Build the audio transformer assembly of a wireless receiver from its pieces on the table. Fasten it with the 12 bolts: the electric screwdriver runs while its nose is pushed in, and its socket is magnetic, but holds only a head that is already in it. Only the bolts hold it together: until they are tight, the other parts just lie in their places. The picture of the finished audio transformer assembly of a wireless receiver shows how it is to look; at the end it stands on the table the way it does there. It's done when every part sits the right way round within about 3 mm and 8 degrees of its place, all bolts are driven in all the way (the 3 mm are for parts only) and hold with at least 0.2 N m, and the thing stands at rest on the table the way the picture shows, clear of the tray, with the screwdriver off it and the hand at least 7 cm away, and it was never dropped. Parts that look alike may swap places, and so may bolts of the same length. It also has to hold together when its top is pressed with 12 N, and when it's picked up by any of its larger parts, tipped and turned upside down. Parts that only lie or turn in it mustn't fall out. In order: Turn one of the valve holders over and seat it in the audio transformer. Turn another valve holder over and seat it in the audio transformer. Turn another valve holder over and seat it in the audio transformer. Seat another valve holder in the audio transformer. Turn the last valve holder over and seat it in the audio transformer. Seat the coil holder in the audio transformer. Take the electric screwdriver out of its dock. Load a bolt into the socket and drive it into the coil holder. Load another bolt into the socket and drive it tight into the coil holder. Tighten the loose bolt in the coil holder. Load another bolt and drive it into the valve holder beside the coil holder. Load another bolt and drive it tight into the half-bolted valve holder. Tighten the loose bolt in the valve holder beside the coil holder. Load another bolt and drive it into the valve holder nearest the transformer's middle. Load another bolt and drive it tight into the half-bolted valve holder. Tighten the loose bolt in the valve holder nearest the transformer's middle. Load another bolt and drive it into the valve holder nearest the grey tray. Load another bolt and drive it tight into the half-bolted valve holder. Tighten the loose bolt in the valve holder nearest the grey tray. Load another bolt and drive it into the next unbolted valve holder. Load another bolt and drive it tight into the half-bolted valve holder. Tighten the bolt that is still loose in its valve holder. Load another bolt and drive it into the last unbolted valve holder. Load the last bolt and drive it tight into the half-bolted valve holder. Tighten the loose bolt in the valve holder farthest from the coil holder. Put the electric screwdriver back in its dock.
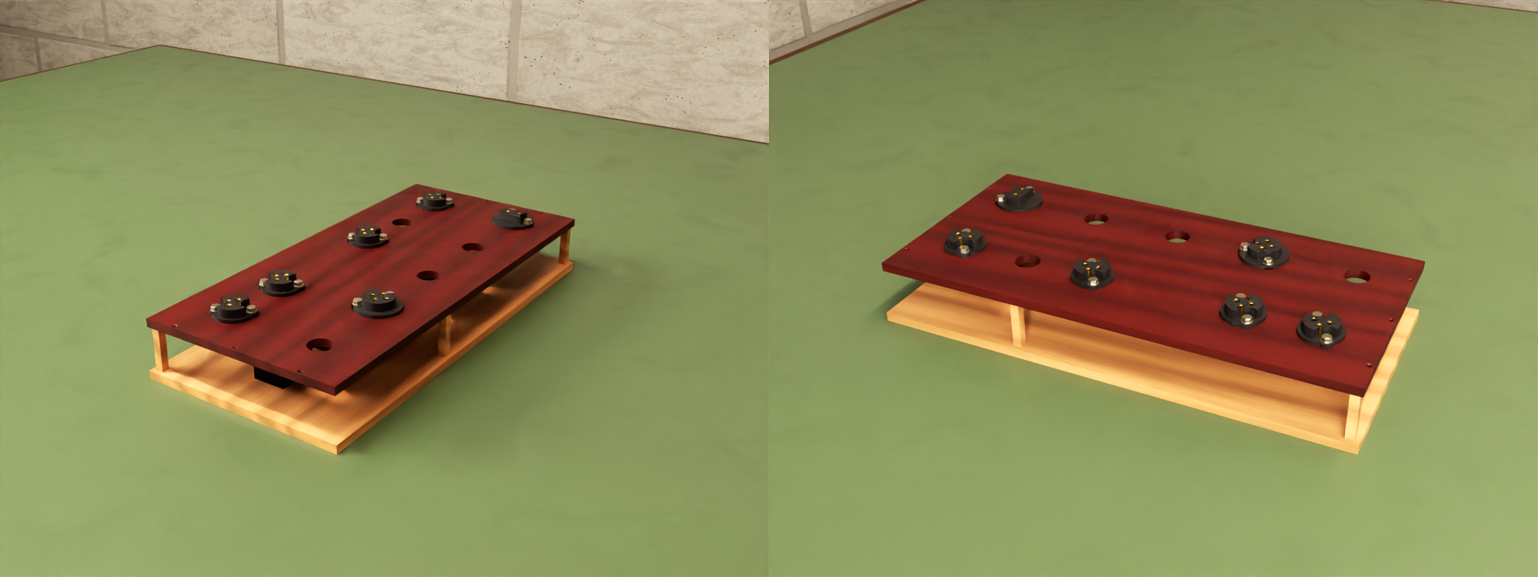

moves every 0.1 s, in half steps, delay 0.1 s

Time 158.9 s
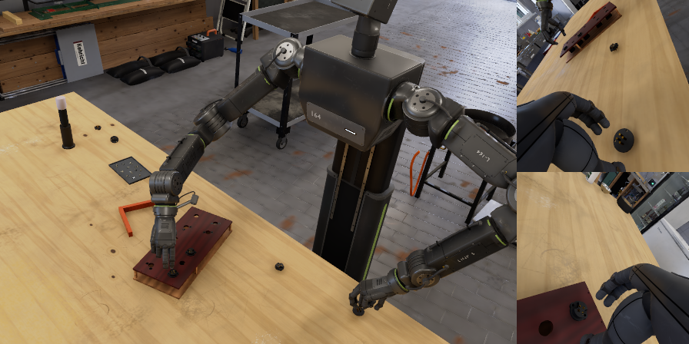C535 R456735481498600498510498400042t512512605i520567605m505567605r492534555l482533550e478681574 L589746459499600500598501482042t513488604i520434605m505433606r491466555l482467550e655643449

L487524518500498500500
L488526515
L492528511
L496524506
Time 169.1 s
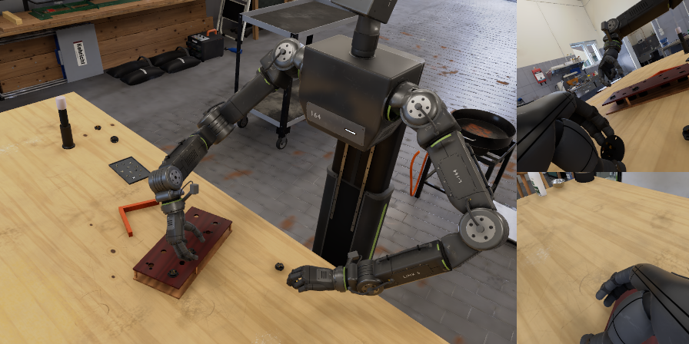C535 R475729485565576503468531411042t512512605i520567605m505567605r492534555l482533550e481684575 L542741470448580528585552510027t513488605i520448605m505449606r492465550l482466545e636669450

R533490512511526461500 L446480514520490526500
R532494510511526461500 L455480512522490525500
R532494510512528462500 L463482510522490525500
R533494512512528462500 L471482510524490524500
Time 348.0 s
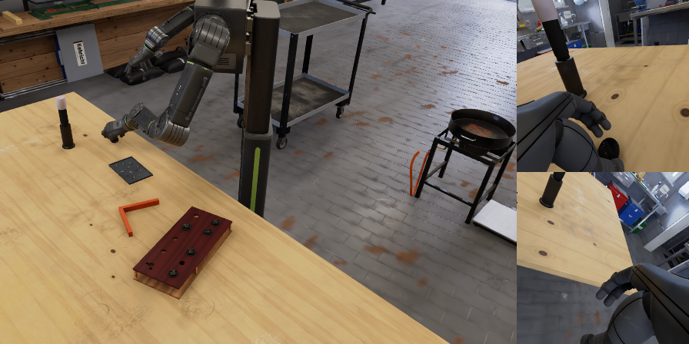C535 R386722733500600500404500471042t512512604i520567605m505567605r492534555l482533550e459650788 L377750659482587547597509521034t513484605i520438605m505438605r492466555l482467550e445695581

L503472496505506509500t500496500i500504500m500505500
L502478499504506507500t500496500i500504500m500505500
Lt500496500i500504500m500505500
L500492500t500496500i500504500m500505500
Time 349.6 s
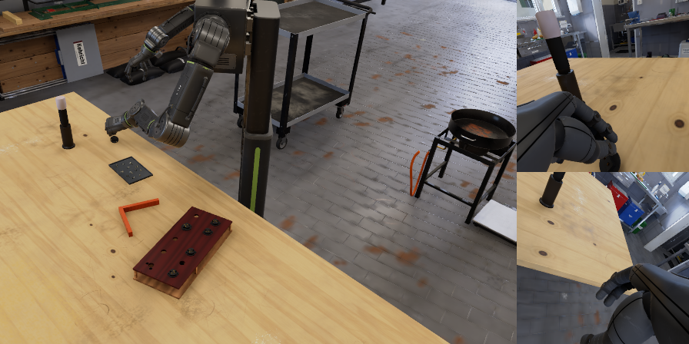C535 R386722733500600500404500471042t512512604i520567605m505567605r492534555l482533550e459650788 L377745660480584550598514517000t513465605i520457606m505457606r492466555l482467550e446693578

L512470550524526508500t500494498i499503499r500500497
L519466555527530509500l500500498
L524464555529534508500r500500498e481488494
L529462552529534508500r500499498l500500498e475484490
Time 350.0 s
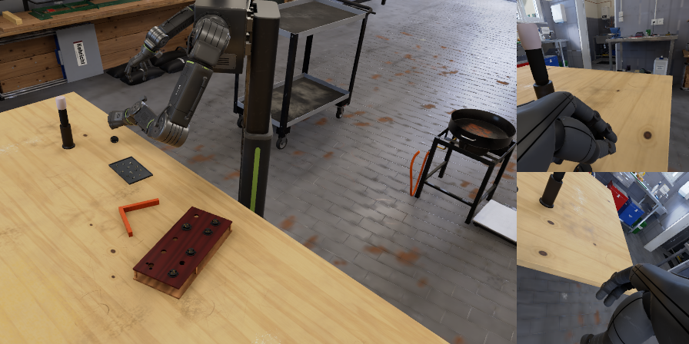C535 R386722733500600500404500471042t512512604i520567605m505567605r492534555l482533550e459650788 L379741668484577562599516505000t513464604i520457605m505458605r492466552l482467548e445693578

L532458549529536508500l500499498e472480490
L537456546530536507500e478484491
L540454543530536507500r500499499e486490494
L541458535528532506500
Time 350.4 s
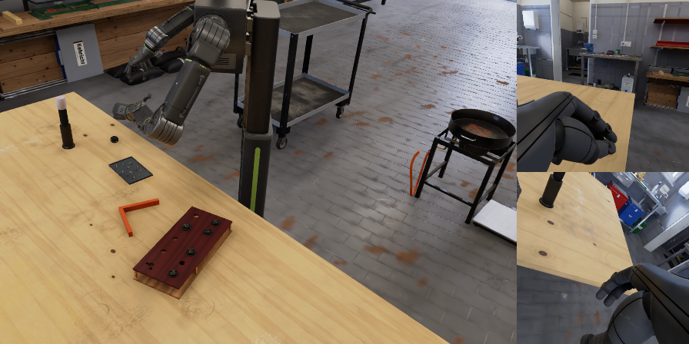C535 R386722733500600500404500471042t512512604i520567605m505567605r492534555l482533550e459650788 L385733678497563577597522487000t513464604i520457605m505458605r492465550l482466545e441690577

L537466528523526506500e503502501
L525476519515518503500
hold
hold
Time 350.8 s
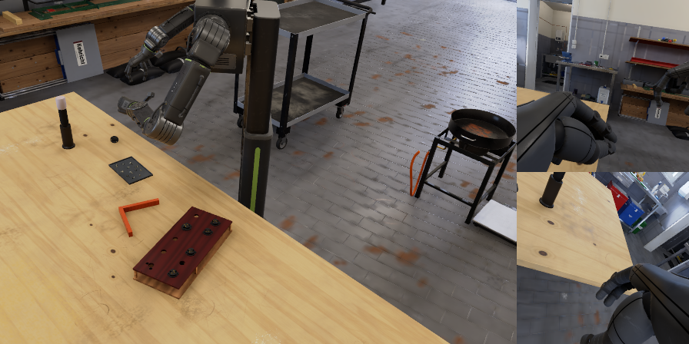C535 R386722733500600500404500471042t512512604i520567605m505567605r492534555l482533550e459650788 L390727683506554584593527476000t513464604i520457605m505458605r492465550l482466545e441690576

L504498498
hold
hold
hold
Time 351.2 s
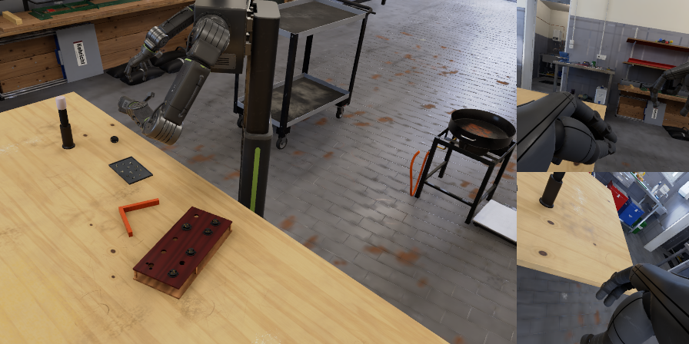C535 R386722733500600500404500471042t512512604i520567605m505567605r492534555l482533550e459650788 L391727683507553584593527475000t513464604i520457605m505458605r492465550l482466545e440690576

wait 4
L507498501503504501500
L515496503504510500500
L529492508506518499500
L544488511508526498500
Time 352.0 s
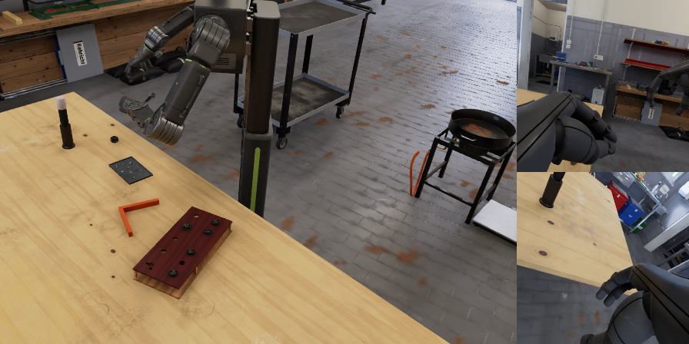C535 R386722733500600500404500471042t512512604i520567605m505567605r492534555l482533550e459650788 L392727684510552585592527473000t513464604i520457605m505458605r492465550l482466545e441690576

L554484513510532497500
L557482515512536496500
L555482515512534496500
L548484514509530495500
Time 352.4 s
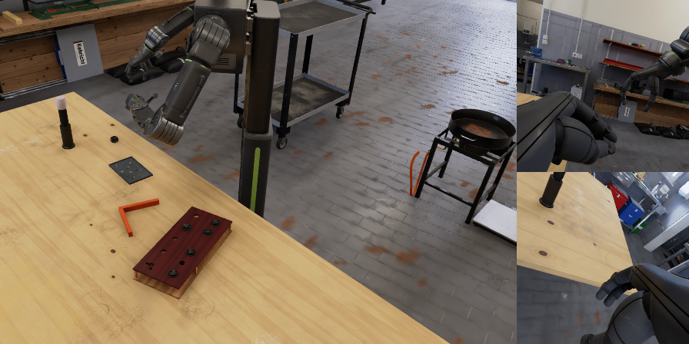C535 R386722733500600500404500471042t512512604i520567605m505567605r492534555l482533550e459650788 L401724687526547584586528458000t513464604i520457605m505458605r492465550l482466545e442690576

L537488510507522496500
L523492506
L512496501502506499500
hold
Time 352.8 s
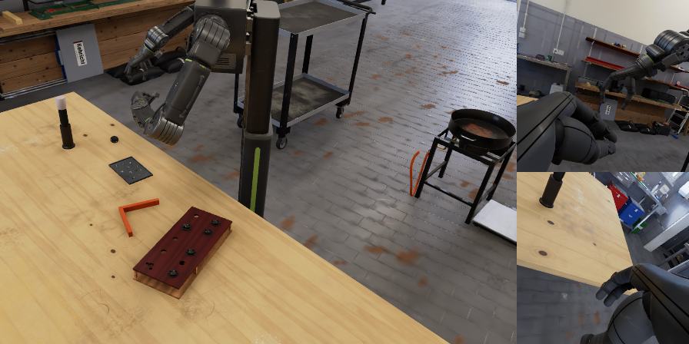C535 R386722733500600500404500471042t512512604i520567605m505567605r492534555l482533550e459650788 L407723688536543582582528449000t513464604i520457605m505458605r492465550l482466545e441691577

L502498499
hold
hold
hold
hold
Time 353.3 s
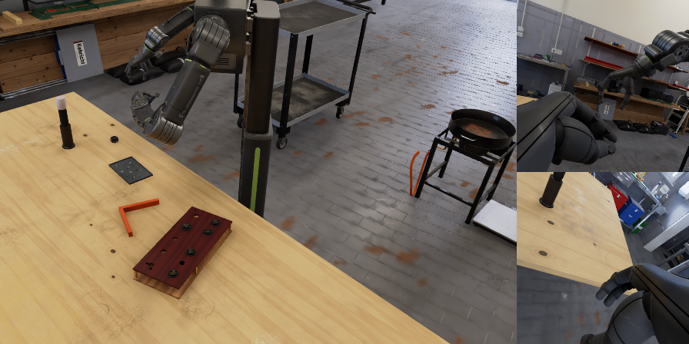C535 R386722733500600500404500471042t512512604i520567605m505567605r492534555l482533550e459650788 L407722689537543582581528449000t513464604i520457605m505458605r492465550l482466545e441690577

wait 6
Le514510506
Le528520510
Le541526515
Le549530520
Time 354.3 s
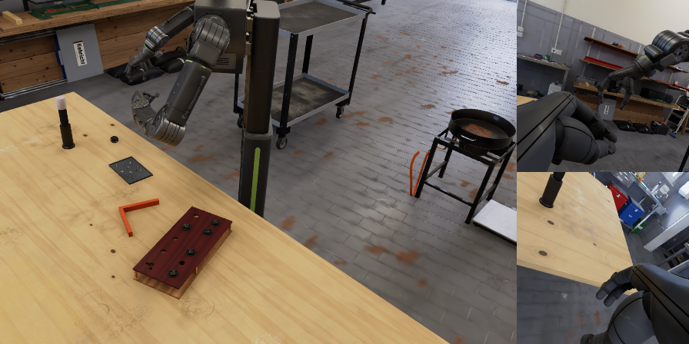C535 R386722733500600500404500471042t512512604i520567605m505567605r492534555l482533550e459650788 L407722689537543582581528448000t513464604i520457605m505458605r492465550l482466545e443692577

Le557534527
Le549530526
hold
hold
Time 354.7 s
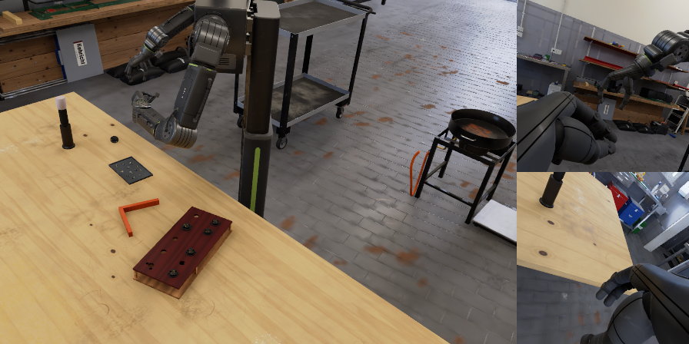C535 R386722733500600500404500471042t512512604i520567605m505567605r492534555l482533550e459650788 L407722689538543582581527448000t513464604i520457605m505458605r492465550l482466545e451697581

hold
hold
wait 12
L500502496500498500500t500496499i500501500m500501499
L495506489496494500500t500506500i501492501m500491501r500500502l500500501
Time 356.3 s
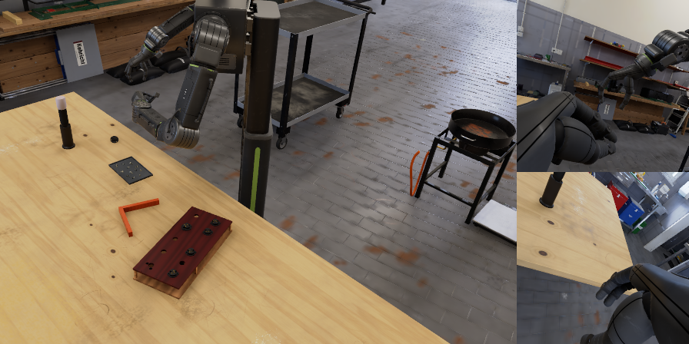C535 R386722733500600500404500471042t512512604i520567605m505567605r492534555l482533550e459650788 L407722689537543582581527448000t513464604i520457605m505458605r492465550l482466545e453698582

L488514481490488498500t500519500i502482501m500484500r500501504l500500503
L482524469483478498500t500524500i501478500m500481500r499500503l500501503e483478466
L475530459479470498500i499484499m500483500e492480466
L467528458477466498500m500489500r500500502l500500501
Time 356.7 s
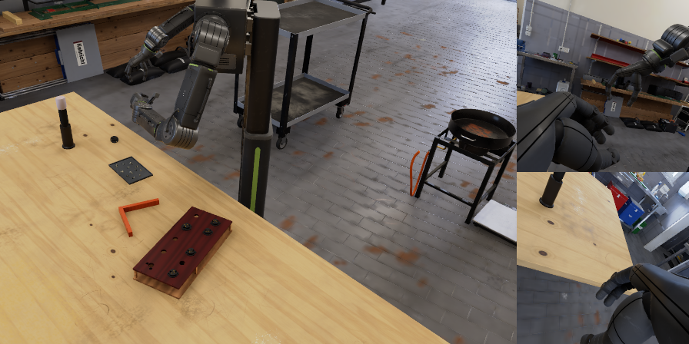C535 R386722733500600500404500471042t512512604i520567605m505567605r492534555l482533550e459650788 L405725686533547582585524452023t513478605i521442606m505444605r492465553l482466547e452696579

L462528457474464498500l500500501
L460532453471462497500i500499500l500500501
L460536449470460495500r500501501l500500502
L458538445469458496500
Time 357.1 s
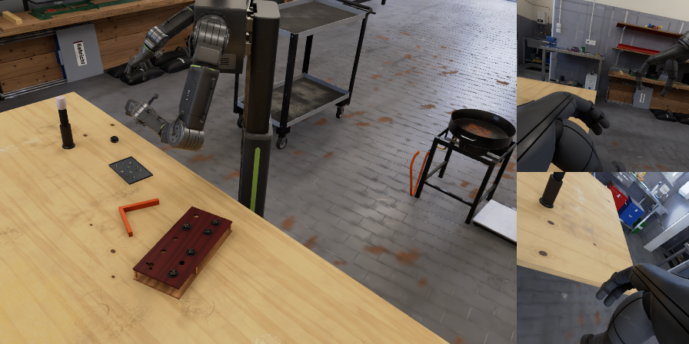C535 R386722733500600500404500471042t512512604i520567605m505567605r492534555l482533550e459650788 L400729680520557580592518465042t513488604i520434605m505434605r492465555l482467549e459698579

L458536445470458498500
L460536444470458498500
L463536445470460495500
L465538444470460495500e537514564
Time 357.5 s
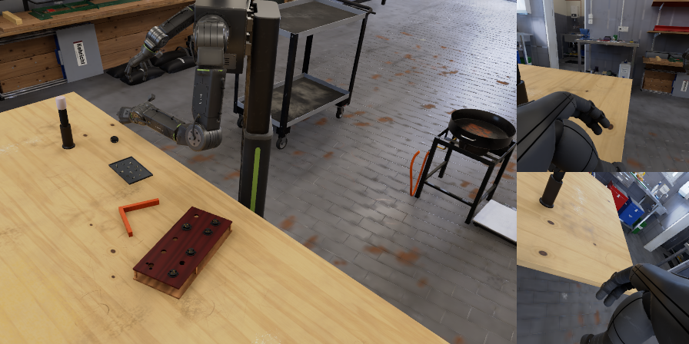C535 R386722733500600500404500471042t512512604i520567605m505567605r492534555l482533550e459650788 L392736671503569572598512484042t513488604i520434605m505433605r492466555l482467550e472703589

L464538447470460495500e521510554
L463536449470462495500e509508547
L466532457473466496500e499506541
L475526468479474498500
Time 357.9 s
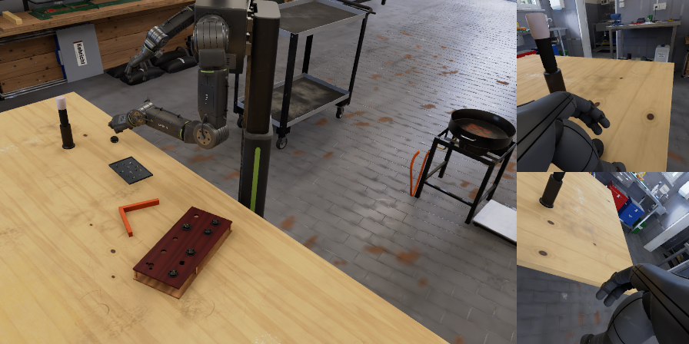C535 R386722733500600500404500471042t512512604i520567605m505567605r492534555l482533550e459650788 L384743661489582557599508508042t513488604i520434605m505433605r492466555l482467550e476705598

L485518479486482498500e498502521
hold
L499504494
hold
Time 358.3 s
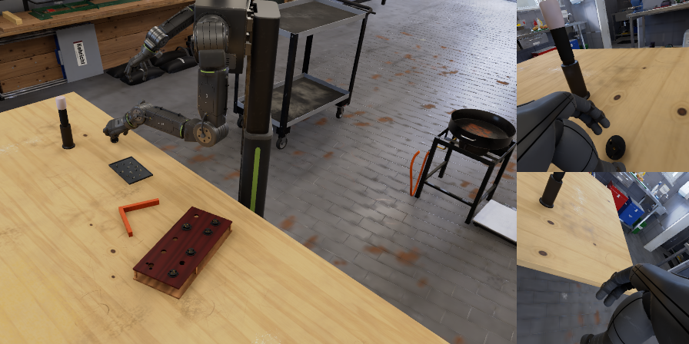C535 R386722733500600500404500471042t512512604i520567605m505567605r492534555l482533550e459650788 L380747657484587548598508518042t513488604i520434605m505433605r492466555l482467550e475705602

hold
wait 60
L498502501
L490508507500498500500e483502502
L485514510
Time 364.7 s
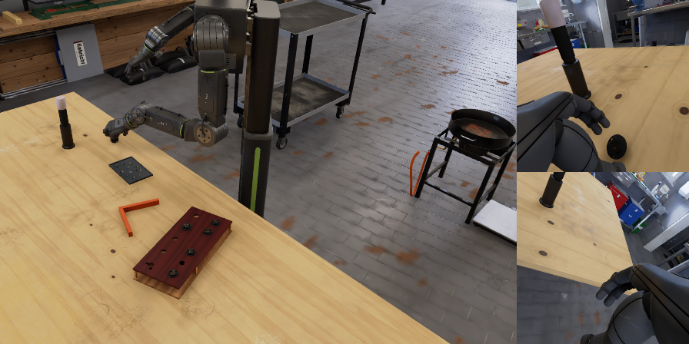C535 R386722733500600500404500471042t512512604i520567605m505567605r492534555l482533550e459650788 L380747656484587547598508519042t513488604i520434605m505433605r492466555l482467550e475705603

L481518512e472500503
L487520509e476498501
L492522506e480498497
L498522501e485498492
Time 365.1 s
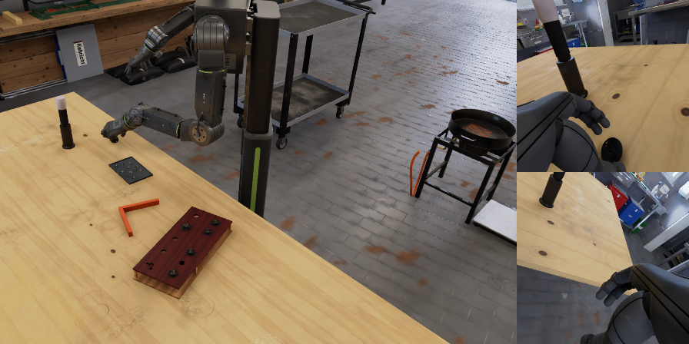C535 R386722733500600500404500471042t512512604i520567605m505567605r492534555l482533550e459650788 L377750659483587546598508520042t513488604i520434605m505433605r492466555l482467550e471705603

L499520498e486500491
L498516496
L499512498
L502508499
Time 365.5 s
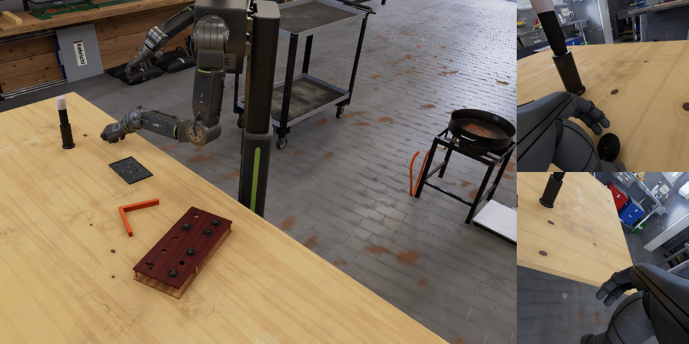C535 R386722733500600500404500471042t512512604i520567605m505567605r492534555l482533550e459650788 L376754659483587546598508520042t513488604i520434605m505433605r492466555l482467550e469705602

hold
hold
Lt499497500i500503500m500504500
Lt499495500i500505500m500505500
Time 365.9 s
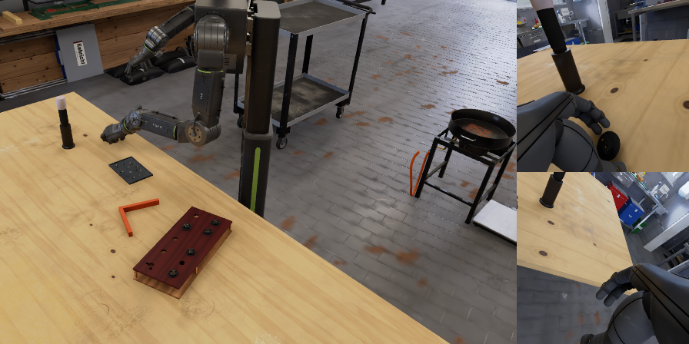C535 R386722733500600500404500471042t512512604i520567605m505567605r492534555l482533550e459650788 L376754659484587546598508520042t514488604i520434605m505433605r492466555l482467550e468705602

Li500505500m500505500
Li500505500m500505500
L502504499500498500500t499496500i500505500m500505500
Lt499496500i500505500m500505500
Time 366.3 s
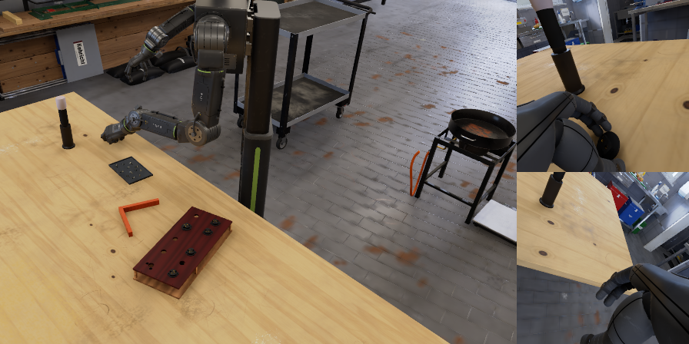C535 R386722733500600500404500471042t512512604i520567605m505567605r492534555l482533550e459650788 L376754659483587546598508520034t514485604i520440605m506437605r492466555l482467550e468705602

Lt499496500i500505500m499506500
Lt499495500i500505500m499506500
Lt499500500i499500500
Lm500507500
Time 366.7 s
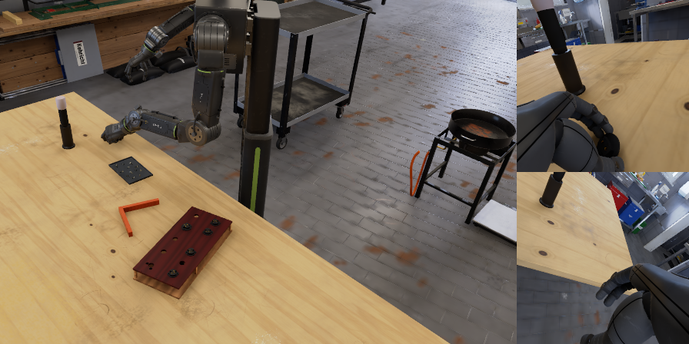C535 R386722733500600500404500471042t512512604i520567605m505567605r492534555l482533550e459650788 L376754659483587546597508521029t513483605i520444606m506439606r492466555l482467550e469705603

Li500499500
L504504500m499507499
Lm499508499
hold
Lm499505499
Lt500493499i499504499m499504498l500500499
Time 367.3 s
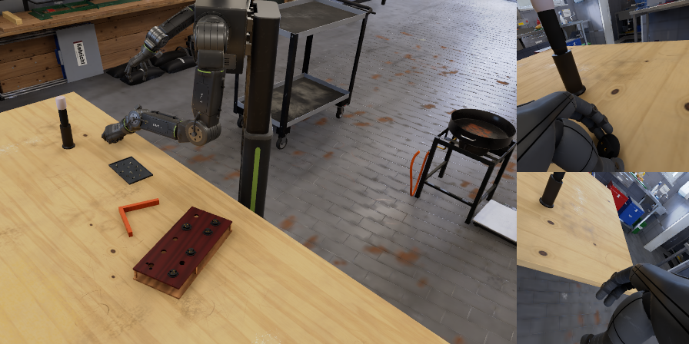C535 R386722733500600500404500471042t512512604i520567605m505567605r492534555l482533550e459650788 L376754659482587546597509521029t513484605i520443606m506442606r492466555l482467550e469705603

Lt500491499i499505499r500500498l500500498
Lt500492499m499505498
Lt500494499r500500497l501500498
Ll501500498
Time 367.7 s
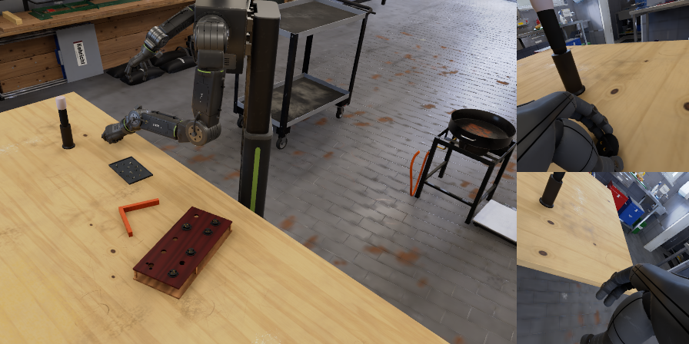C535 R386722733500600500404500471042t512512604i520567605m505567605r492534555l482533550e459650788 L376754659483587546597508521027t513482605i520444605m506441606r492466554l482467549e469705603

Lr500500498
Lr500500498l500500498
L504502498t500495499i500503499r500499498
L504500498t500496499i500502499m500505499l500499499
L504496498m500504499e496498493
L504490498t500496500r500500501
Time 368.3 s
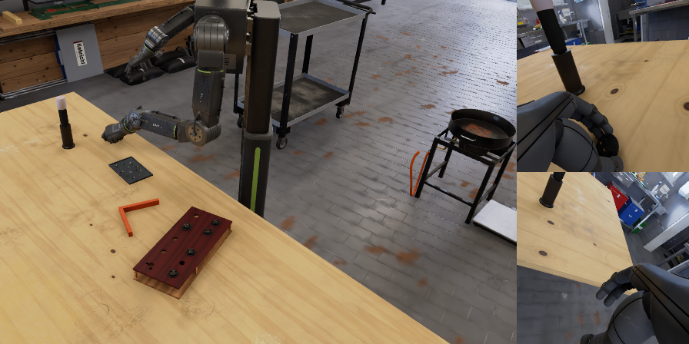C535 R386722733500600500404500471042t512512604i520567605m505567605r492534555l482533550e459650788 L376754659483587546597508521027t513482604i520445605m506442606r492466550l482466546e469705603

L502482499i500501500l500500501
L502474499l500501501e495498487
L503472501t500496499
L502474499r500500501e489496479
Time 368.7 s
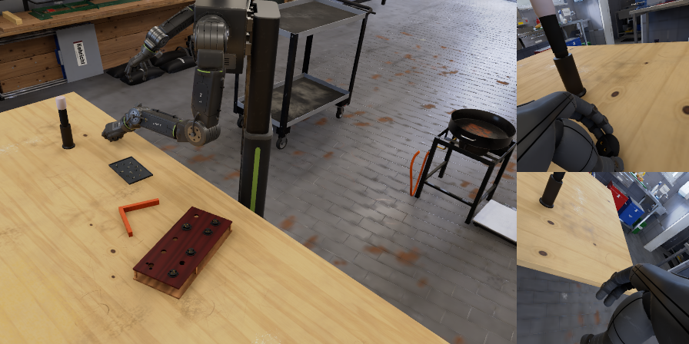C535 R386722733500600500404500471042t512512604i520567605m505567605r492534555l482533550e459650788 L376751659483587546597508521027t513483605i520445605m506442605r492466551l482466546e468705601

L502480499
Lt500498500i500501500m500502500l500500501
L502494499i500501500
L502500499
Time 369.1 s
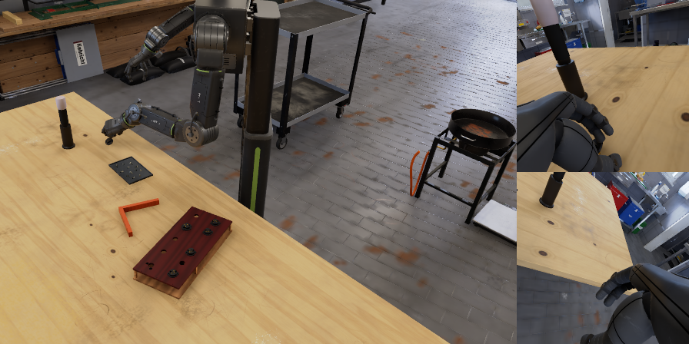C535 R386722733500600500404500471042t512512604i520567605m505567605r492534555l482533550e459650788 L376748659483587546597508521021t513479604i520446605m506446605r492466552l482467547e467705599

Lt500499500i500502500m500501500
Lt500499500m500501500
Lt500498500m500501500
Li500501500m500501500
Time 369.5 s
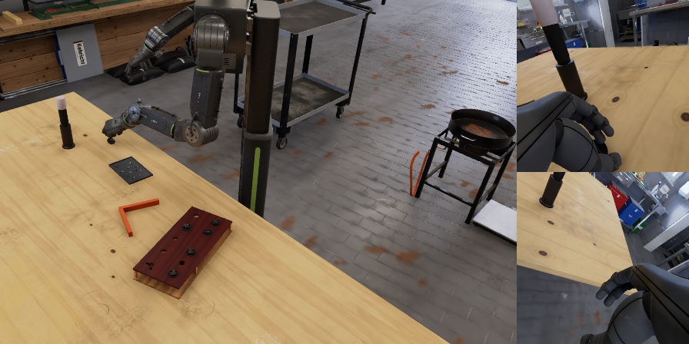C535 R386722733500600500404500471042t512512604i520567605m505567605r492534555l482533550e459650788 L376748659483587546597508521018t513478604i520448605m506447605r492466552l482467548e467705599

Li500501500m500501500
Lt500499500i500502500m500502500
Lt500499500
Lt500498500
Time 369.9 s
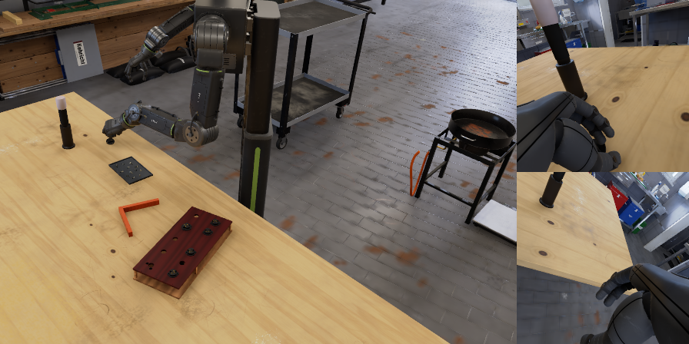C535 R386722733500600500404500471042t512512604i520567605m505567605r492534555l482533550e459650788 L376748659483587546597508521015t513476604i520449605m505449605r492466552l482467548e467705599

Li500501500m500501500
hold
Lt499502500i500497500m500497500r500500501
Lt499508501i500490501m500490501r500500502l500500501
